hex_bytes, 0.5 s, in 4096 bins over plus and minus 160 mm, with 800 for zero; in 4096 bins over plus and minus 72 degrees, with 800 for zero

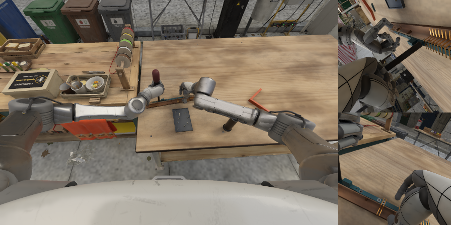R 75 656 513, -26 97 -6, -21 0 98, 21, tips 15 25 122, 17 77 124, 7 47 80, -11 43 71. L -82 552 549, -17 11 98, -98 -11 -16, 0, tips 23 -67 114, 22 -45 68, 6 -43 69, -11 -40 64. Base. Head 0 58. Camera 683, 0 85 53, 100 0 0

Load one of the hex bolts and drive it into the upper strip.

800800800800800800CD58008008008008008008008008008008008007E8803801800800800FFF80080080080080080080F8017F38068047F0800800800800800
